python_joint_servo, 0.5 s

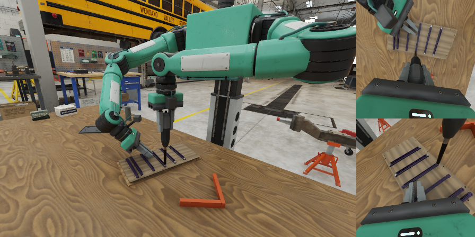R joints 67 23 -107 71 -53 64 -109, 506 -49 790, -52 48 -71, 67 74 0, 9. L joints 73 26 -91 105 -107 86 -27, 509 47 941, 0 0 -100, -96 29 0, 30. Torso joints 730. Base. Camera 887 406 1155, -74 -59 -33, -64 77 4
right.servo_j([1.165, 0.409, -1.875, 1.234, -0.919, 1.116, -1.908])
right.gripper.move(0.009)
left.servo_j([1.279, 0.455, -1.591, 1.836, -1.864, 1.496, -0.470])
left.gripper.move(0.030)
torso.move(0.730)
base.move(0.000, 0.000, 0.000)

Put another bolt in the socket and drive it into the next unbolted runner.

right.servo_j([1.164, 0.408, -1.876, 1.233, -0.919, 1.115, -1.909])
left.servo_j([1.275, 0.453, -1.595, 1.835, -1.870, 1.492, -0.468])
left.gripper.move(0.020)
